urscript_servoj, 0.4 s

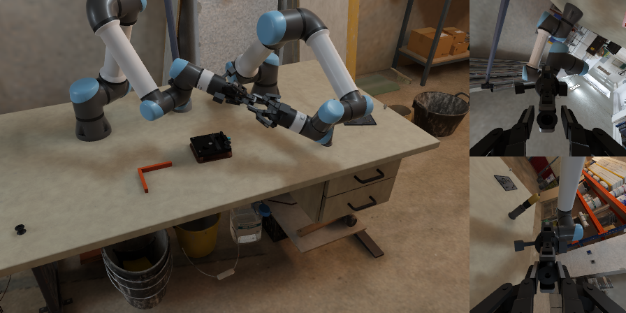R joints 32 22 119 209 68 -69, 498 111 1025, 54 77 -34, 57 -4 82, 26. L joints -3 45 78 2 43 6, 513 133 1014, -54 -76 35, 61 -64 -46, 42. Camera 1672 -469 1715, -74 33 -59, 40 91 1
servoj([0.5510, 0.3813, 2.0755, 3.6501, 1.1908, -1.2037]) # right
rq_move(177) # right
servoj([-0.0555, 0.7770, 1.3662, 0.0373, 0.7454, 0.1006]) # left
rq_move(130) # left

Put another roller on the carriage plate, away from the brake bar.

rq_move(254) # right
rq_move(254) # left
